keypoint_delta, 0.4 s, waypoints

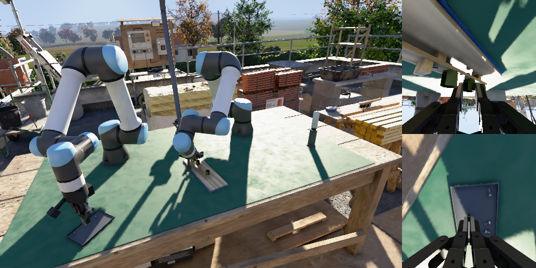R -452 606 609, 0 100 1, -85 0 52, 2. L -72 625 1038, 11 70 71, -99 3 14, 19. Camera 676, -2 43 90, 100 5 0

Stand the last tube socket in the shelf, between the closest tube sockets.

R500500500496500502504500498 L500501500486501502515500498
